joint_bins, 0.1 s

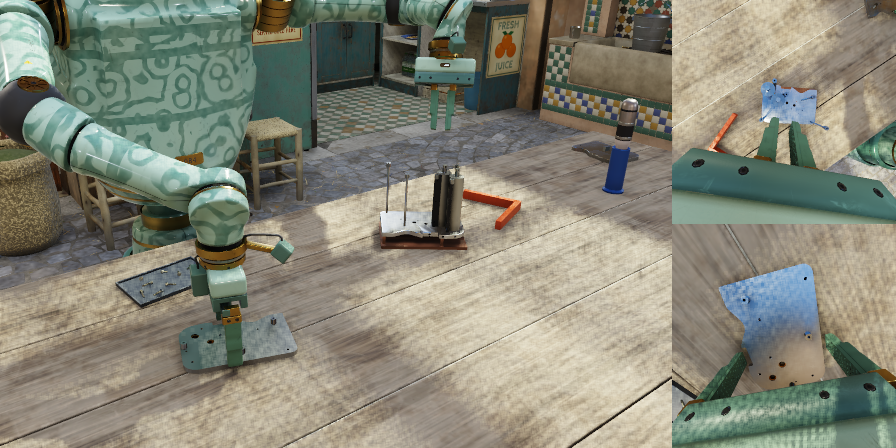R joints 81 16 -97 58 106 -84 -4, 582 -137 24, 0 0 -100, 95 -31 0, 110. L joints 66 83 -56 111 119 -88 6, 454 393 223, 24 -25 -94, -72 -70 0, 16. Torso joints 306. Base. Camera 1296 -453 553, -74 53 -42, 58 82 0

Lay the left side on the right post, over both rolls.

127 128 128 128 128 128 127 255 128 128 128 128 128 128 128 36 128 128 128 128
